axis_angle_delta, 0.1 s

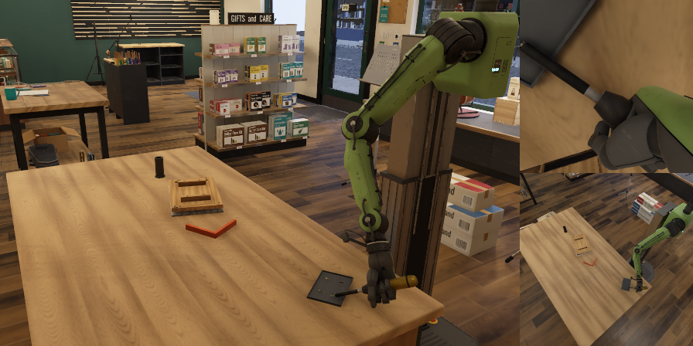R 262 -533 46, 71 -65 -27, 7 45 -89, 0, tips 35 65 102, 20 39 66, 5 38 66, -10 36 60. Base. Camera 936 -1290 750, -81 48 -34, 51 86 1

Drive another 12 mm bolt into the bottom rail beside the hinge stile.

position: 0.0 0.0 0.0; rotation: -0.03 -0.95 0.31 0.1; thumb: 0.0 0.1 -0.1; index: 0.1 0.8 -0.9; middle: 0.0 0.8 -0.6; ring: -0.1 0.8 -0.5
base: 0.0 0.0 0.0
